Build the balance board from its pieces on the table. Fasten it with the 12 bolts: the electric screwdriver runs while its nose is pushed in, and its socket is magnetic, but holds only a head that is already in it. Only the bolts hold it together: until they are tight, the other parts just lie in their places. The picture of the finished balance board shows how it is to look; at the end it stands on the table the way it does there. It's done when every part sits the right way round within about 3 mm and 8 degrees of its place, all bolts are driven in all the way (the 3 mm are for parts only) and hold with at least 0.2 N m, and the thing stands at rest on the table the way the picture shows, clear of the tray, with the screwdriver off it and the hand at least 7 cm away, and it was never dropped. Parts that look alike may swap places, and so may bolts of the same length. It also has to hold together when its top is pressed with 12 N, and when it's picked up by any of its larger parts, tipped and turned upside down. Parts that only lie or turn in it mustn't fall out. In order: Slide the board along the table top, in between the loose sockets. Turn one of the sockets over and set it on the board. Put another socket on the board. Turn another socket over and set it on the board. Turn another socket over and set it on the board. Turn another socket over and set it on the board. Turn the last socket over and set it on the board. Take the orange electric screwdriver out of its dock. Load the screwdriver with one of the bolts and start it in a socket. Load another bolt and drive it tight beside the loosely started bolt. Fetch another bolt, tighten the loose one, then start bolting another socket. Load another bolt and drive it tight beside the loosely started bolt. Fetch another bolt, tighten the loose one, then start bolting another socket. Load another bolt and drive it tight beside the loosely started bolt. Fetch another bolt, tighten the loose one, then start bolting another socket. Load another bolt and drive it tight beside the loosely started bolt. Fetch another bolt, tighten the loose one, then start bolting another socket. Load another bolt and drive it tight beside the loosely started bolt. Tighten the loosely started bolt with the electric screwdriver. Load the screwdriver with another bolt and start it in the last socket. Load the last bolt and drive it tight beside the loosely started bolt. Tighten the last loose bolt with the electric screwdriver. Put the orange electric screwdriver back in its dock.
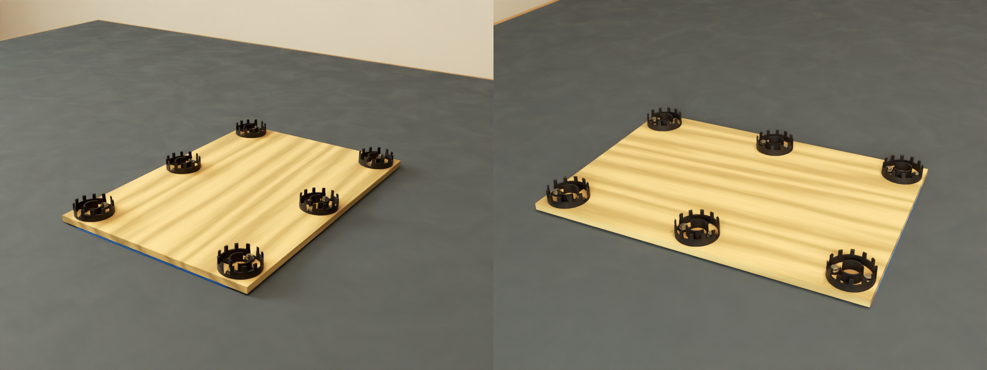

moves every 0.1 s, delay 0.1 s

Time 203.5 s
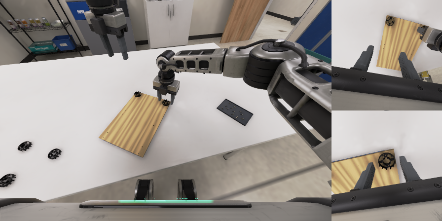C552 R501607348499600500593501462056e559534308 L455553356500600499593500463057e417497295 E500552

R512463496499500499500
R515459494
R517458493
R518459493500500500500
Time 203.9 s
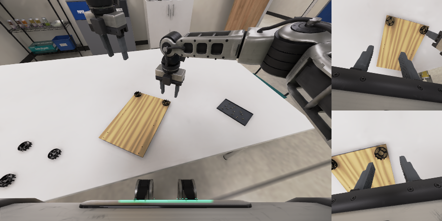C552 R506591346500600500593500462056e566525308 L455553356500600499593499463057e417497295 E500552

R519460492e520475492
R520460492
R521460493
R521460494
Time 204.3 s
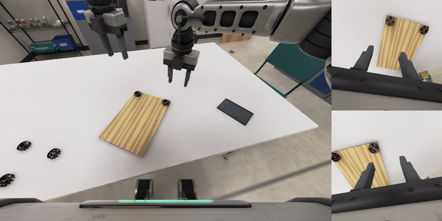C552 R514572343500600500593500462056e576514304 L455553356500600499593499463057e417497295 E500552

R519465494
R516471495500500499500
R512479496
R508486497
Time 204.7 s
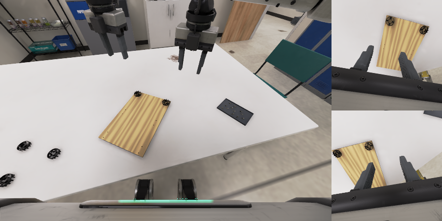C552 R523556340500600500593500462056e583506299 L455553356500600499593500463057e417497295 E500552

R504493498
hold
hold
R500500500
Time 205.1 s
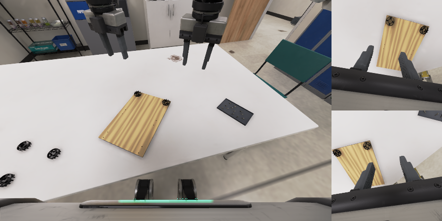C552 R525553339500600500593500462056e584505299 L455553356500600499593500463057e417497295 E500552

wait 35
R502500500 L501500501 B494500496
R505500499500501500500 L505500502500501500500 B482500489
R510499497500502500500 L511499501500502500500 B468501480
R513498495500503500500 L515498502501503500500 B456501473
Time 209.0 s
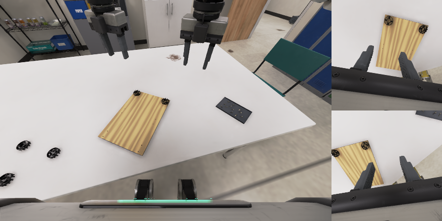C552 R528553335500600500592500460056e588505290 L459553353500600499592499460057e421497292 E500552

R513499495500503500500 L516499503501503500500 B447501467
R513500496500503500500 L515499503500503500500 B442502464
R510499497 L512499502 B440502462
R505499498500501500500 L506500502500501500500 B440502462
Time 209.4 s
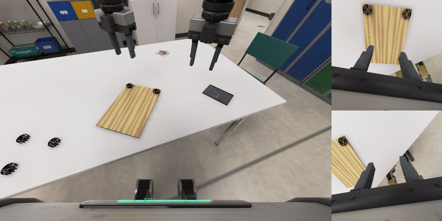C552 R533551334500600499590500456056e591504291 L465551355500600499590499457057e424496295 E500552

B444502465
R497500501 L497500500 B451502470
R492501503500499500500 L491501499500499500500 B462501476
R490501504500498500500 L487501498500497500500 B474500483
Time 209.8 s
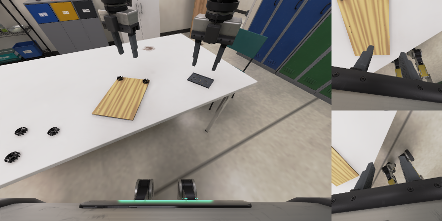C551 R537552335500600500590500455056e595505290 L469552356500600499590500456057e428497296 E500552

R489501504500497500500 L486501498500497500500e488495494 B487500491
R486501504500497500500 L484501497500497500500 B497500501
R483501505500496499500 L481501495500496500500 B501500513
R480501505500495499500 L477501493500495500500 B500500525
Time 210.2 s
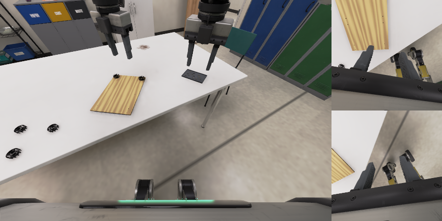C552 R523557337500600500592500462056e580509298 L453557354500600500593500462057e413500292 E500552

R478500503500495500500 L475499491500495499500 B499500536
R478500502500495500500 L476499491500495499500 B499500547
R479500503500495500500 L478501492499495500500 B498500556
R481500503500495500500 L479500492499495501500 B498500563
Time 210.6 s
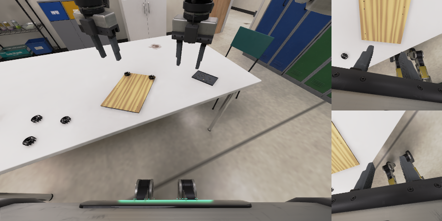C551 R514552341500600500595499469056e575505302 L444552353501600500595499469057e407495290 E500552

R484499501500496500500 L482499491500496500500 B498500569
R487499501500497500500 L486500493500497500500 B498500573
R490500501 L490501495500498500500 B498500575
R494500500501499501500 L494499497 B499500575
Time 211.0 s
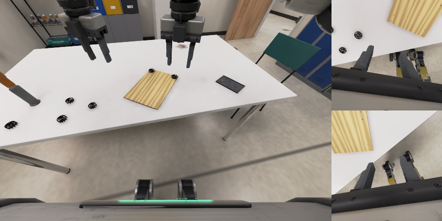C552 R503551342501600499597499476056e564504305 L432551348501600500597499477057e398495284 E500552

B499500572
R502500501500500500500 L502500501 B499500568
R506500500500501500500 L506500502500501500500 B499500562
R510500499500502500500 L510500504500502500500 B499500554
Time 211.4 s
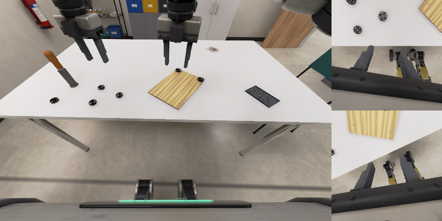C552 R506552343500600500598500479056e567504309 L435552347501600500598499480057e401495280 E500552

R514500499500503500500 L514500506500503501500 B499500544
R516500498500504500500 L518500508500504501500 B499500533
R518500498500505500500 L520500509500504500500 B499500522
R520500497500505500500 L523500509500505500500e520498511 B500500510
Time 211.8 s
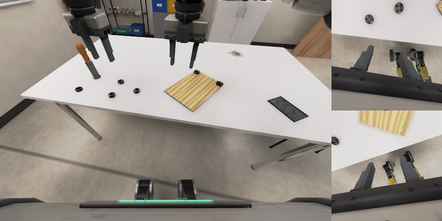C552 R514550344500600500596500471056e575502306 L443550354500600500596500472057e407493291 E500552

R521500497500505500500 L524500509500505500500 B506500499
R521500497500505500500 L524500508500505500500 B517500491
R518501498500504500500 L520501508500504500500 B530499484
R515502498499503500500 L516502508500503500500 B542499478
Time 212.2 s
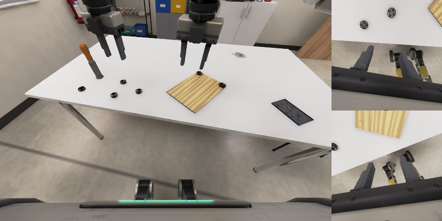C551 R525552342500600500593500462056e584505302 L455552358500600500593500463057e417496298 E500552

R512501498499503500500 L514501506500503500500 B551499473
R509501499499503500500 L511501504500503500500 B557499470
R507500499500502500500 L508500503500502500500 B560498469
R505500499 L506500502 B560498469
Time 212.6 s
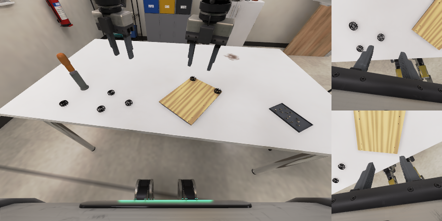C552 R533553342500600500589500455056e592506301 L465553364500600500590500456057e425497310 E500552

B557498470
R499500500 L499500500 B550499473
R496500500500499500500 L496499498 B540499479
R493499500500498500500 L492499496500498500500 B528499485
